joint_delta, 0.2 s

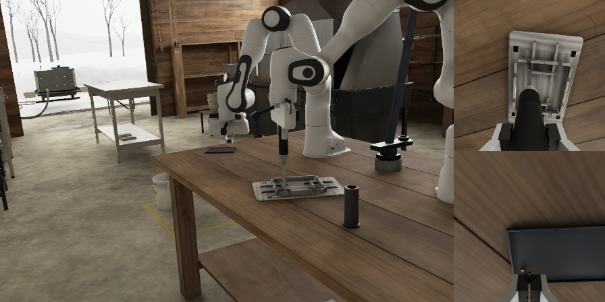R joints -45 17 -2 148 2 15 82, 355 -680 55, 0 0 -100, 75 -66 0, 2. L joints 19 10 22 125 -8 42 26, 487 -4 214, 5 -1 -100, -34 -94 -1, 31. Camera 1281 1202 523, -42 -87 -24, -89 45 -6

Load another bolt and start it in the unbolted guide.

R500500500500500500500498 L500503499504499492501469
